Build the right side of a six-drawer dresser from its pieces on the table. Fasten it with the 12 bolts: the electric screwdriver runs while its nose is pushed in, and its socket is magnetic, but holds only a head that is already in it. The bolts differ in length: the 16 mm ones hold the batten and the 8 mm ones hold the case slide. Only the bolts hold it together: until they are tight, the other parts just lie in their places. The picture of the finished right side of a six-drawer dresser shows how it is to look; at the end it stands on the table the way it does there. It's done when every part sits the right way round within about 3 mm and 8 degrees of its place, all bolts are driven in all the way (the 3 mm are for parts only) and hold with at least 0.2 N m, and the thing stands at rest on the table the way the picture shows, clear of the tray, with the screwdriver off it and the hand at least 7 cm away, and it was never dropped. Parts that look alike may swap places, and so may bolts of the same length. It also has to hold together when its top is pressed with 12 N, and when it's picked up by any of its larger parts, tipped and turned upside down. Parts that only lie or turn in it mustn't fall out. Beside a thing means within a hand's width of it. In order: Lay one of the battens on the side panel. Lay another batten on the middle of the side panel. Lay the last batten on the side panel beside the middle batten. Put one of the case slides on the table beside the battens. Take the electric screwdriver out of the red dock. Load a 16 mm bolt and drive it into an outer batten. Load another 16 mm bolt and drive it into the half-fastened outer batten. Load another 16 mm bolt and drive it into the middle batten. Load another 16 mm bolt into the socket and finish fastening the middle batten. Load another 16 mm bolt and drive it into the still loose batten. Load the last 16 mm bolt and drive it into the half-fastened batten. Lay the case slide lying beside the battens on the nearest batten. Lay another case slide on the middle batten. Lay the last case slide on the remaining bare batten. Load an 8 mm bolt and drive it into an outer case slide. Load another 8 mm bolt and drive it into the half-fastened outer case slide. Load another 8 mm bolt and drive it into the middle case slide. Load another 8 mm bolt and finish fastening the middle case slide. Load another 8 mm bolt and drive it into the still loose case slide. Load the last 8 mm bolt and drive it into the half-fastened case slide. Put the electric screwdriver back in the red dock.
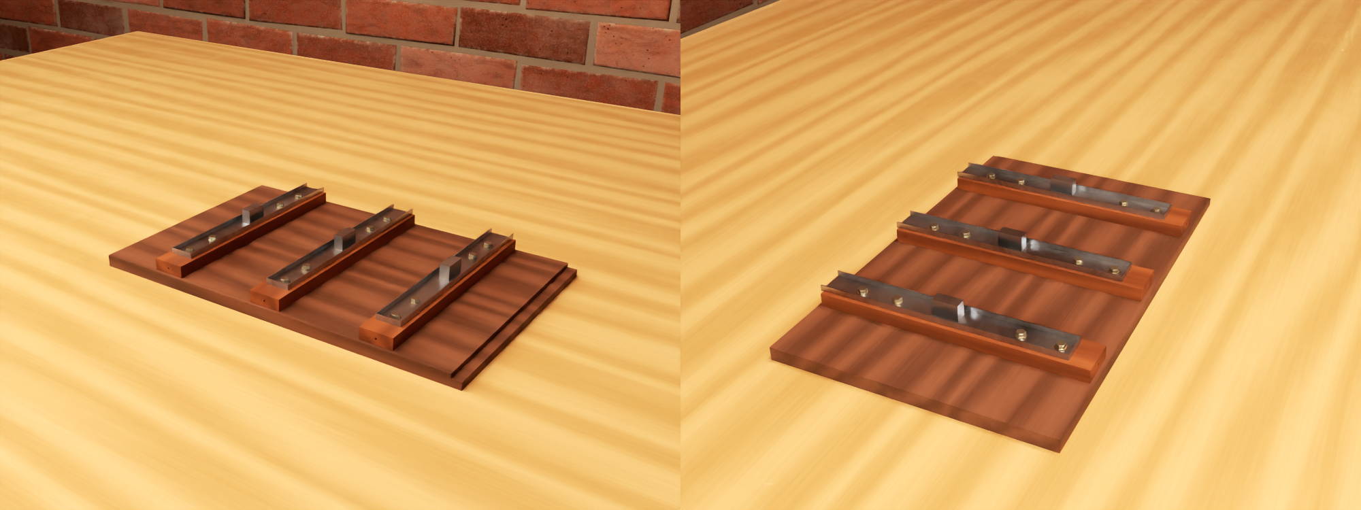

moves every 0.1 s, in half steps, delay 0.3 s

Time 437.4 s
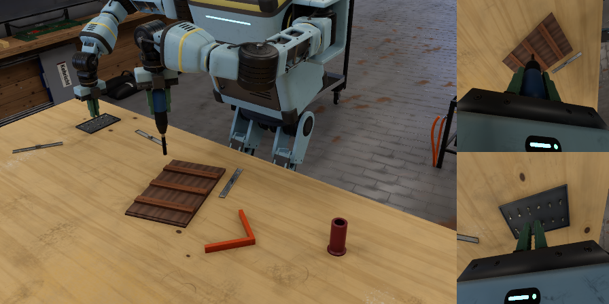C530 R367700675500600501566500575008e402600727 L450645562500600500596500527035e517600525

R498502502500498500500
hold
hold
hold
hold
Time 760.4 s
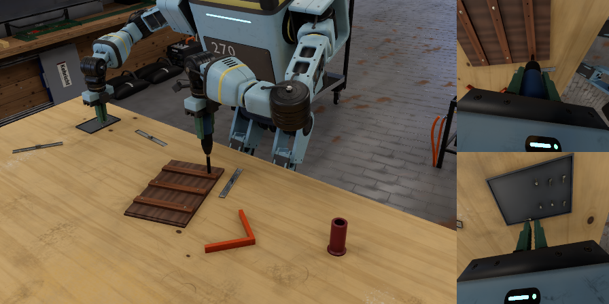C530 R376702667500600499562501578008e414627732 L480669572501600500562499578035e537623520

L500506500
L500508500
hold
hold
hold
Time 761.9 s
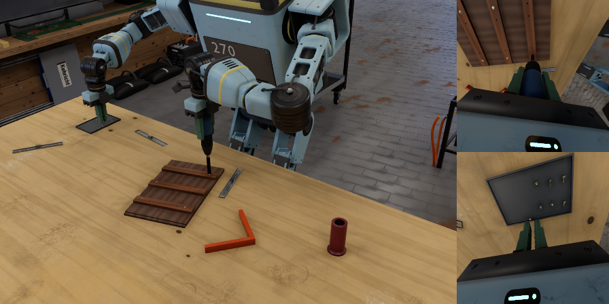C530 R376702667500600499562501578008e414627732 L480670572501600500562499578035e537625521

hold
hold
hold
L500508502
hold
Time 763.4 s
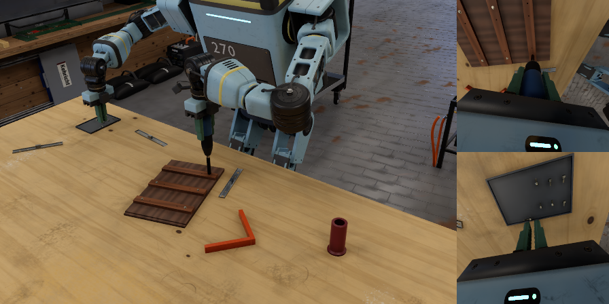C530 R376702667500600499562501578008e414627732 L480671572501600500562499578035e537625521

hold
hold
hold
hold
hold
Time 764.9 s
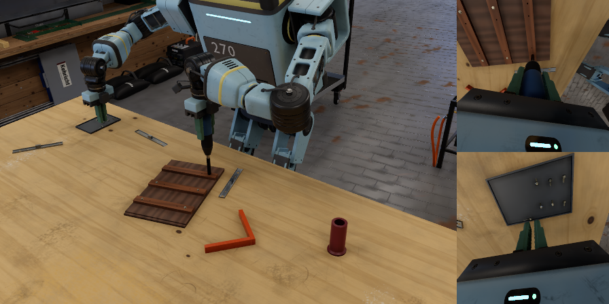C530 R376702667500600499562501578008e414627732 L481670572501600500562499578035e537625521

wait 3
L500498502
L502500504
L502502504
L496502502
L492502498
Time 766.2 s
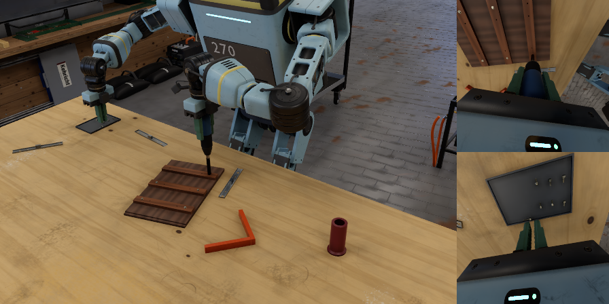C530 R376702667500600499562501578008e414627732 L480670572502600500562499578035e537625521

L502500494502500502500
L504500502
L500502506
L496502502
L494502494
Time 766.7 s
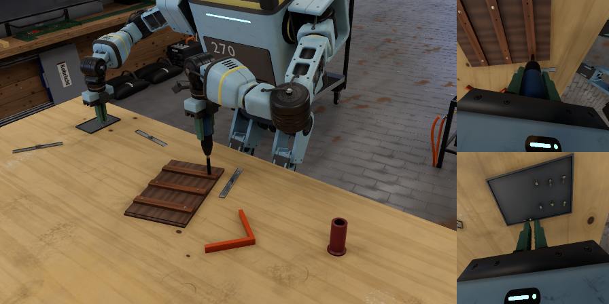C530 R376702667500600499562501578008e414627732 L481670572501600500562499578035e537625521

hold
hold
hold
hold
hold
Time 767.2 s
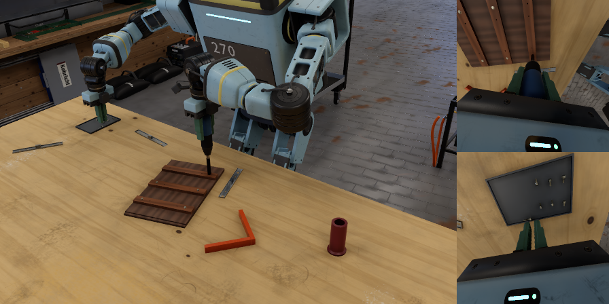C530 R376702667500600499562501578008e414627732 L480670572502600501562499578035e537625521

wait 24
L502500502
L504500506
hold
hold
hold
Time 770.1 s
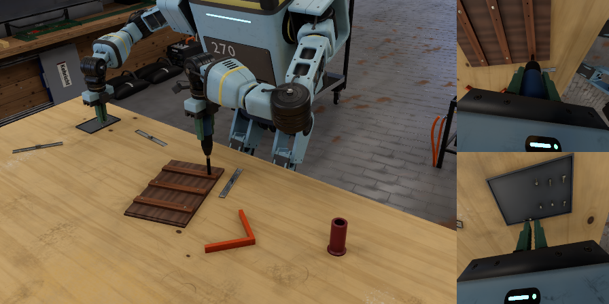C530 R376702667500600499562501578008e414627732 L481670572501600500562500578035e537625521

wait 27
L498500498
L496500490
L500500492
L506500502
L502500504
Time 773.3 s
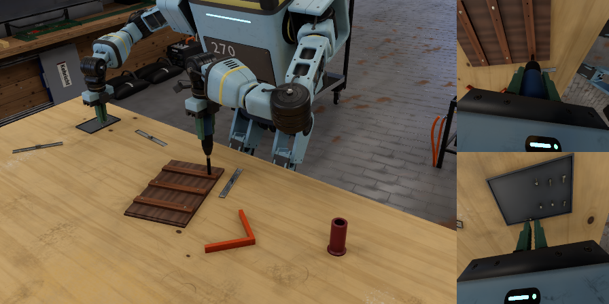C530 R376702667500600499562501578008e414627732 L481670572501600500563500578035e537625521

L492500500
L496500498
L506500496
L506500500
L498500504
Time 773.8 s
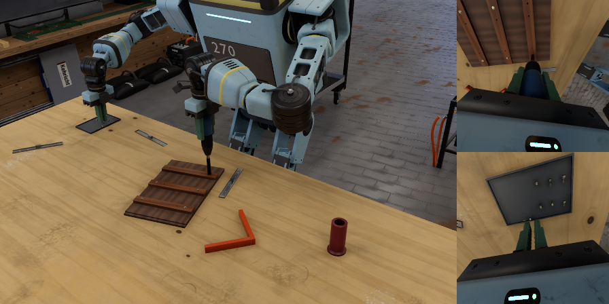C530 R376702667500600499562501578008e414627732 L480670572501600500562499578035e537625521

L494500502
L498500496
L502500492
L502500494
hold
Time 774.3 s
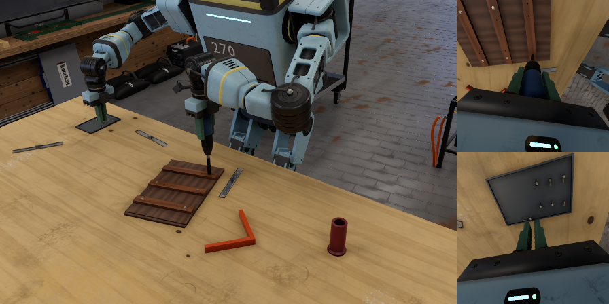C530 R376702667500600499562501578008e414627732 L481670572501600500563499578035e538625521

hold
hold
hold
hold
hold
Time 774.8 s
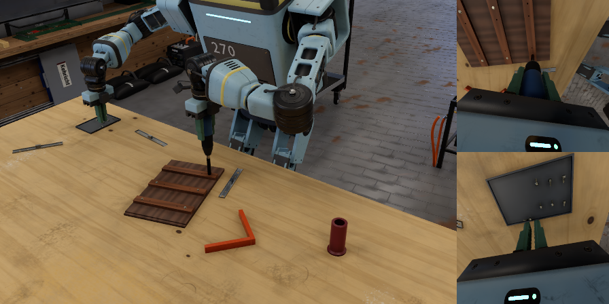C530 R376702667500600499562501578008e414627732 L481670571500600502562499578035e539625521

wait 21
L500502502
L500502508
L500504508
hold
hold
hold
hold
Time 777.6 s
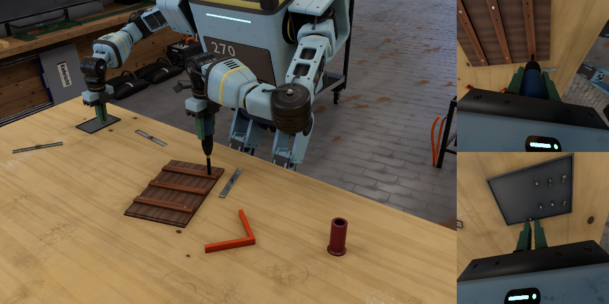C530 R376702667500600499562501578008e414627732 L481670572500600499562500578035e537625521

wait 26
L500502498
L500502496
L500504496
L500506498
hold
L500506500
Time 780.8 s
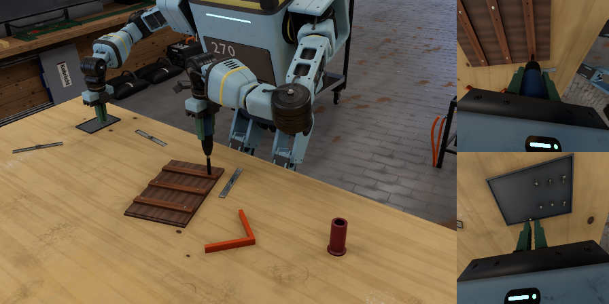C530 R376702667500600499562501578008e414627732 L481670572500600500563500578035e538625521

hold
hold
hold
hold
hold
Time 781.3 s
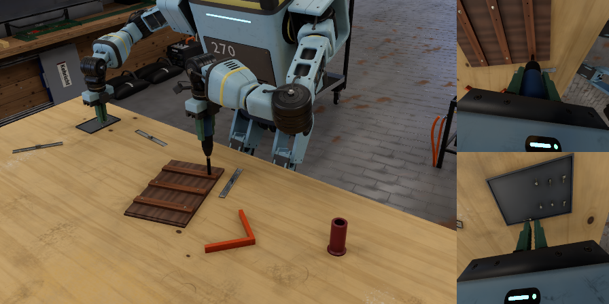C530 R376702667500600499562501578008e414627732 L481671572500600500562499578035e538626521

hold
hold
hold
L500504498500502500500
L500506498
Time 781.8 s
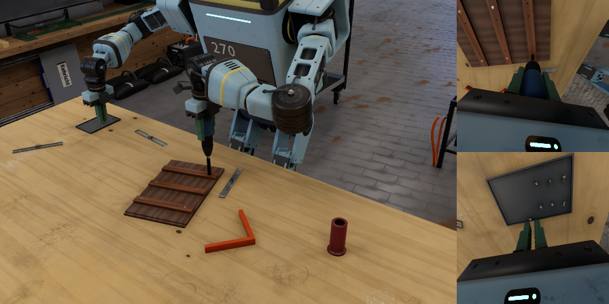C530 R376702667500600499562501578008e414627732 L481671572500600500562500578035e538626521

L500508498
L500508500
hold
hold
hold
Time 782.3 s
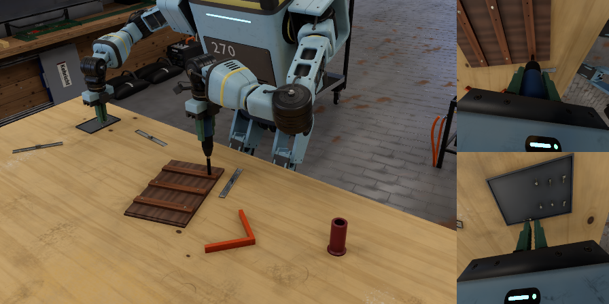C530 R376702667500600499562501578008e414627732 L481671572500600500563499578035e538626521

hold
hold
hold
L500508498
hold
L500506498
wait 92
L500506500
L500502500
L500500500
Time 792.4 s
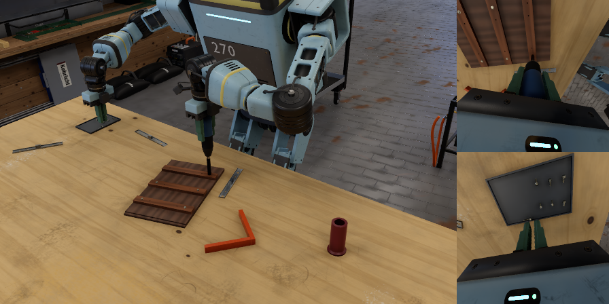C530 R376702667500600499562501578008e414627732 L481671572500600501563499578035e538626521

L500498500
hold
hold
hold
hold
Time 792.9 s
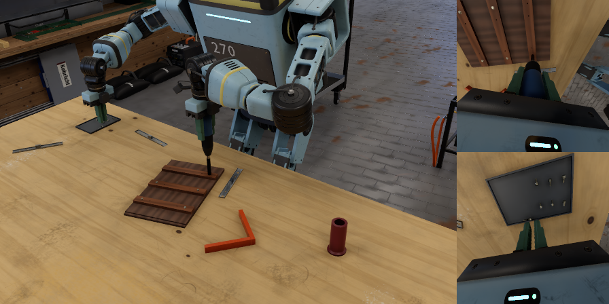C530 R376702667500600499562501578008e414627732 L481671572500600500563500578035e538626521

hold
L500502498
hold
hold
L500502500
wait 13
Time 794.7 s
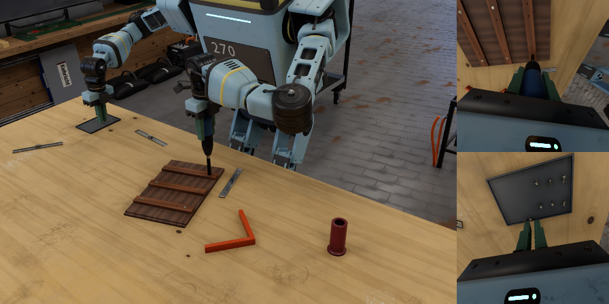C530 R376702667500600499562501578008e414627732 L481671572500600500563499578035e538626521

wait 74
R500502500500500500492
R500506500
R500510500502502500500
R498510498
R498508498
R498508500
R500510500
hold
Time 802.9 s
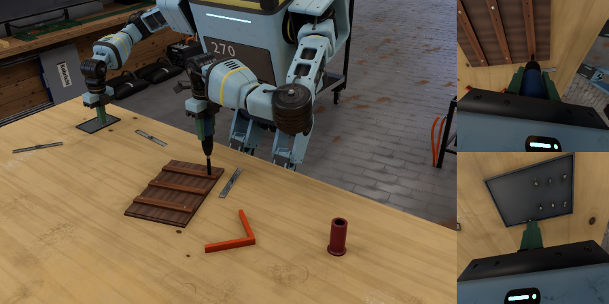C530 R376704667500600500563500578000e413627731 L481671572500600500563499578035e538626521

R500504498
R500504498
R500504500
R500504502
R500506500
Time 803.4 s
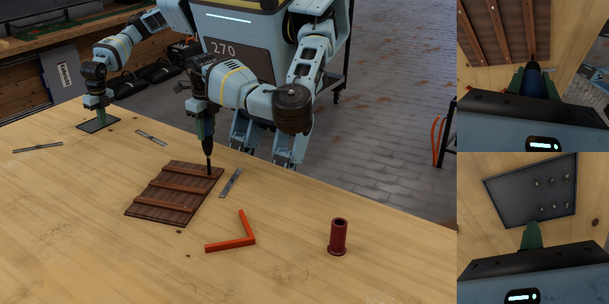C530 R376705667500600500563500578000e414628730 L481671572500600500563499578035e538626521

hold
R500500500 L500498500
hold
hold
hold
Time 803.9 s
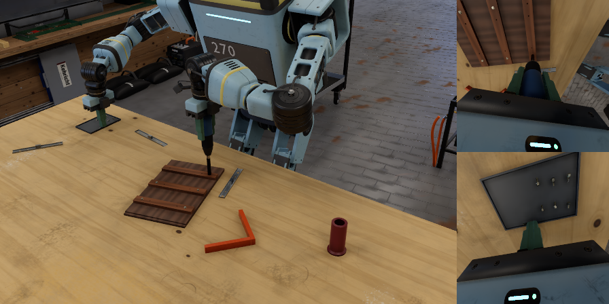C530 R376706667499600500563500578000e414629730 L481671572500600500563499578035e538625521

hold
hold
hold
hold
hold
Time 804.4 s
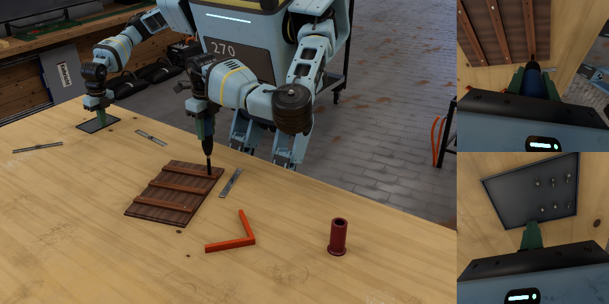C530 R376706667500600500563500578000e414629730 L481670572500600500563499578035e538625521

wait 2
R498502502
R496502504
R494502506
R492502508
R490502508
R488502510
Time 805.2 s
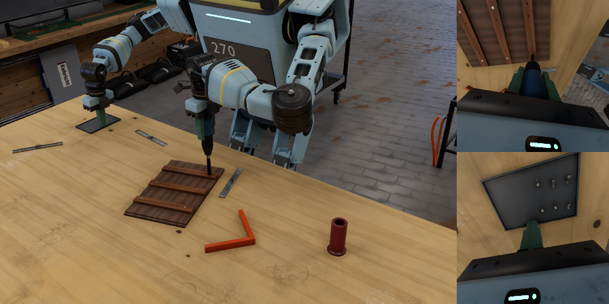C530 R375706667499600500563500578000e414628730 L481670572500600500563499578035e538625521

R488502510
R488502510
R488502510
R488502510
R488502510
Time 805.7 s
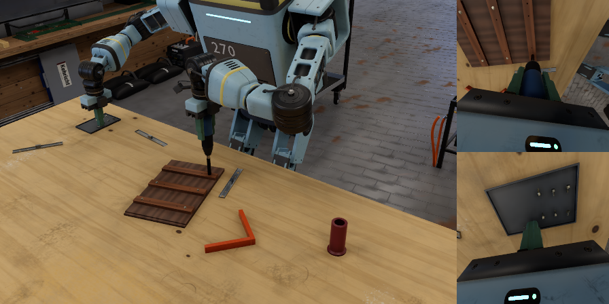C530 R373706670500600500563500578000e414628731 L481670572500600500563499578035e538625521

R488502508
R490502508
R494502506
hold
R498500502
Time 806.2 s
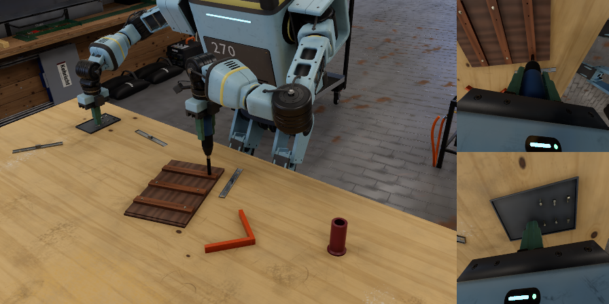C530 R370706672500600500563500578000e413627731 L481670572500600500563499578035e538625521

hold
hold
hold
hold
hold
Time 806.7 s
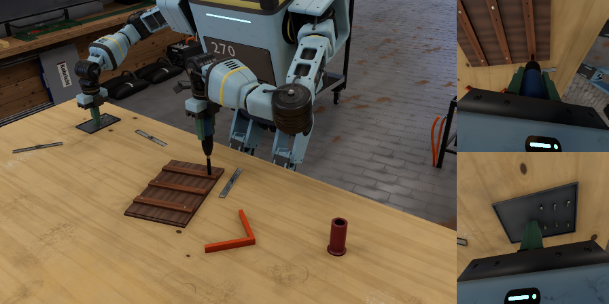C530 R369707673500600500563500578000e413627731 L481670572500600500563499578035e538625521

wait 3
R500498500
hold
R504492498
R508486494
R510482492
R510480490
R510482490
R510488492
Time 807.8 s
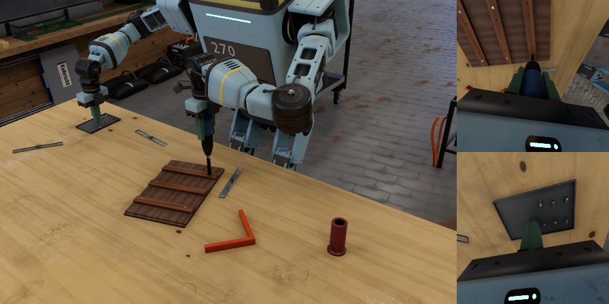C530 R370704672499600500563500578000e413626731 L481670572500600500563499578035e538625521

R506494494
R502498498
hold
hold
hold
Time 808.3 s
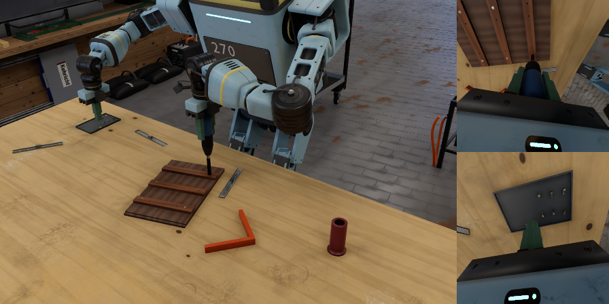C530 R372701670499600500563500578000e413625732 L481670572500600500563499578035e538625521

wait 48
R500500500500500500514
R502500500500500500509
R504500498
R508500494
R512500490
R514500488
R516500488
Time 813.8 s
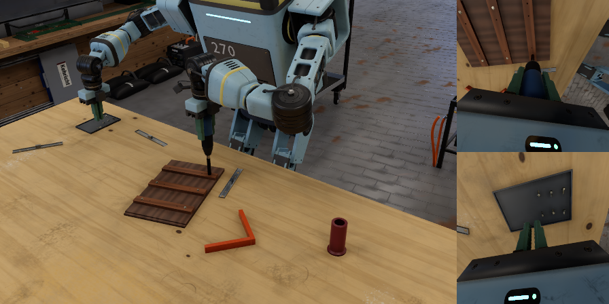C530 R373701669500600500563500578008e413625732 L481670572500600500563499578035e538625521

R514500490
R510500492
hold
R502500500
hold
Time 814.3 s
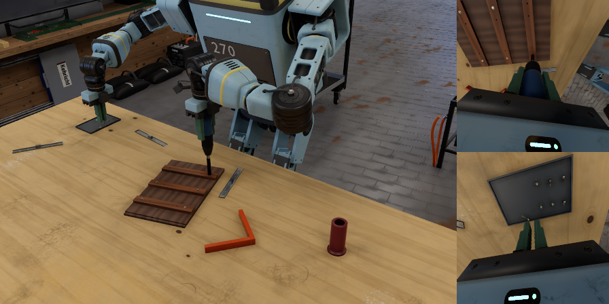C530 R376701667499600500563500578008e413626731 L481670572500600500563499578035e538625521

R500500500
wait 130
R500500500500500500503
R500498500500492500503
R498498500500482500500
R498498500500468500497
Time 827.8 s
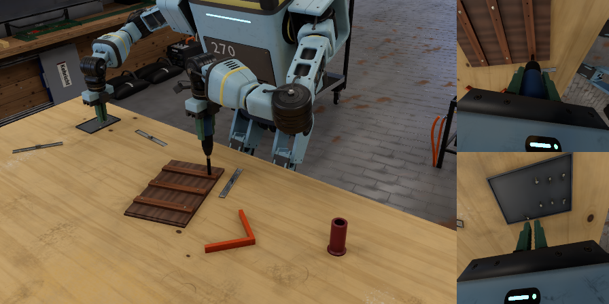C530 R376701666500600500563500578008e413626731 L481670572500600500563499578035e538625521

R496498500500452500500
R494496500500440500500
R494496500500432500500
R494496500500428500500
R496496500502426500500
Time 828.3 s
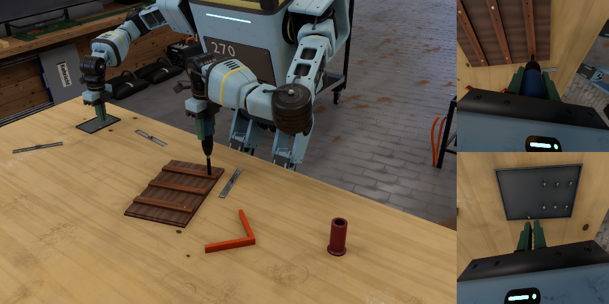C530 R376700666500600500537500593006e411622731 L481670572500600500563499578035e538625521

R494496498500426500500
R494496498500426498500
R494498500500426500500
R496498500500428500500
R496498498500428500500
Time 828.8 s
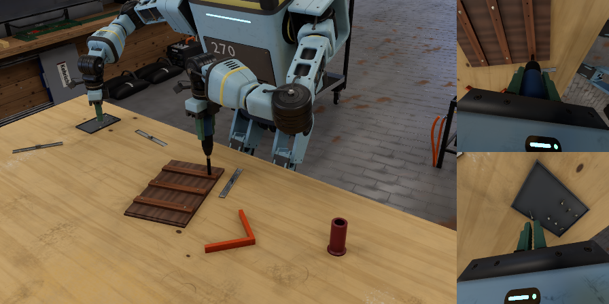C530 R374699666500600500469500595006e406614729 L481670572500600500563499578035e538625521

R494498498500426500500
R494500500500426500500
R494500500500428500500
R494500500500426500500
R494498500500426500500
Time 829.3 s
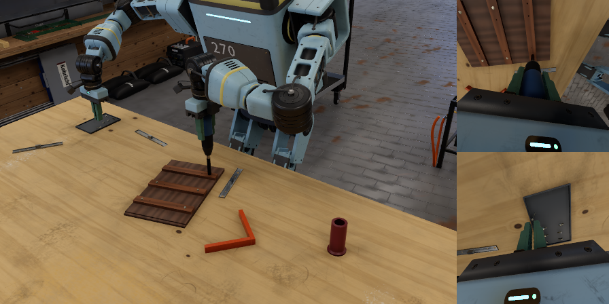C530 R373699666499600501416499554006e403609727 L481670572500600500563499578035e538625521

R494500498500428500500
R494502498500426500500
R494500500500426500500
R496502500500428498500
R494502500500428500500
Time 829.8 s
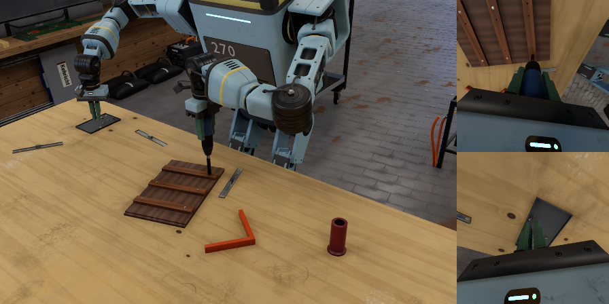C530 R371699666499600500401499487006e401605725 L481670572500600500563500578035e538625521

R492502498500426500500
R496504498500426500500
R494502498500426500500
R494506500500428500500
R494506500500432500500e486480482
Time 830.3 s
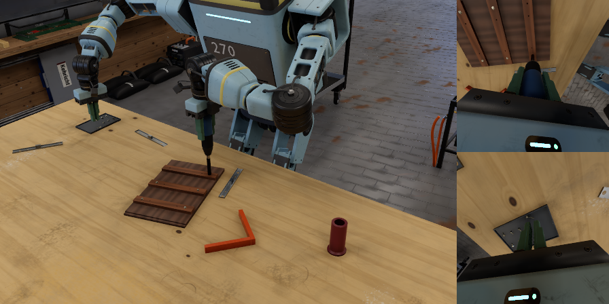C530 R370700666500600500427500431006e399602723 L481670572500600500563499578035e538625521

R496510500500444500500
R498512500500458500500e486484478
R498512500500474500500
R500510500500488500500
R500504498500496500500
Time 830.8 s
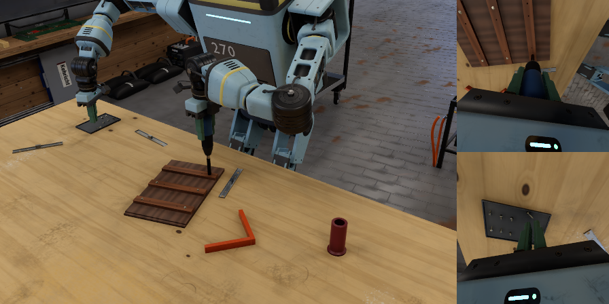C530 R368701665500600500482500402006e395596718 L481670572500600500563499578035e538626521

hold
hold
hold
hold
hold
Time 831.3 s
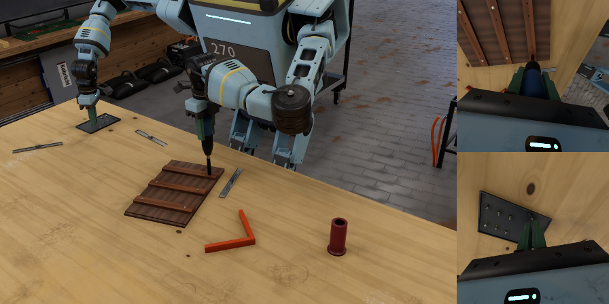C530 R368703665500600500495500400006e393594714 L481670572500600500563499578035e538626521

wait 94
R500502500
R500506500
R500508500
R500508500
R500510498
R500508498
R500508500
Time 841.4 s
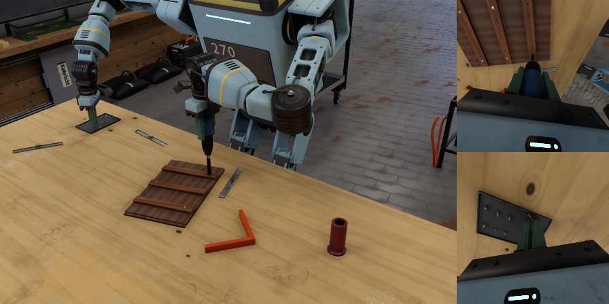C530 R368705665500600500495500400006e392594713 L481670572500600500563499578035e538626521

R500508502
R500506502
R500506500
hold
R500504500
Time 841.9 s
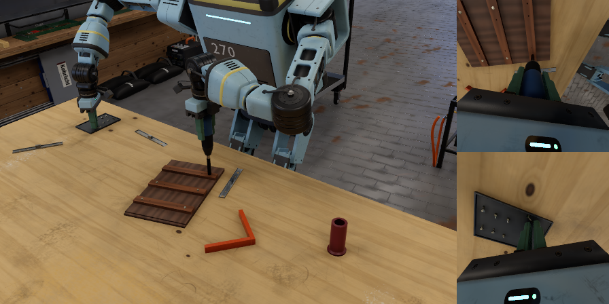C530 R368707665500600500495500400006e391593710 L481670572500600500563499578035e538626521

R500504500
R500504500
R500504500
R500500500 L500498500
hold
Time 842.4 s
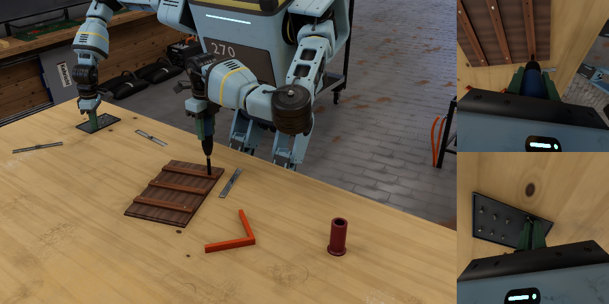C530 R368708665500600500495500400006e390593708 L481670572500600500563499578035e538626521

hold
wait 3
R500500500500500500497
hold
hold
hold
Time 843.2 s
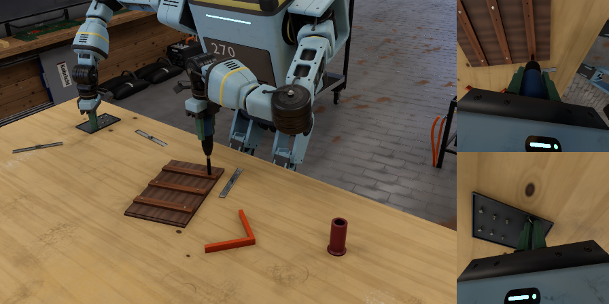C530 R368708665500600500495500400004e390593708 L481670572500600500563499578035e538626521

hold
R504496498
R504492498498500498506
R504488498
R502486500500500500500
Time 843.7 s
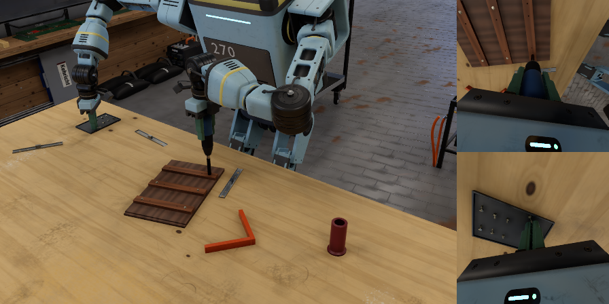C530 R368708665499600500495500400002e390593708 L481670572501600500563499578035e538626521

R500490500
hold
hold
hold
hold
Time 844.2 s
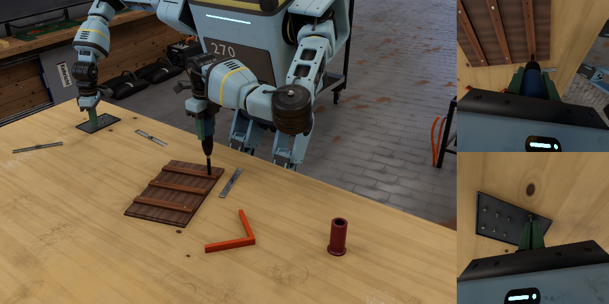C530 R368705665500600500495500400002e392593712 L481670572500600500563499578035e538626521

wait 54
R498500502
R494500504
R490500508
R484502510
R482506512
R484508512
R486508512
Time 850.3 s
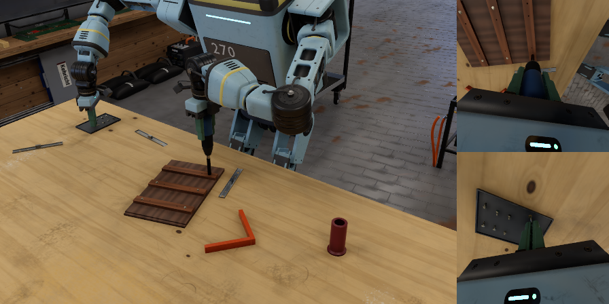C530 R367705666500600500495500400002e392594712 L481670572500600500563499578035e538626521

R490506508
R496506504
R500504502500498500515
R500502500500498500506
hold
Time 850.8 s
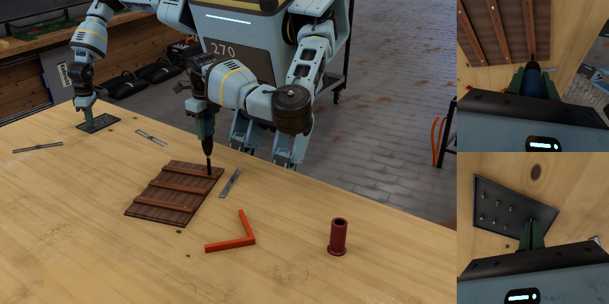C530 R363707669500600500495500400002e391594711 L481670572500600500563499578035e538626521

hold
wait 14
R500496500
R502490500
R504484502500502500500
R508484502
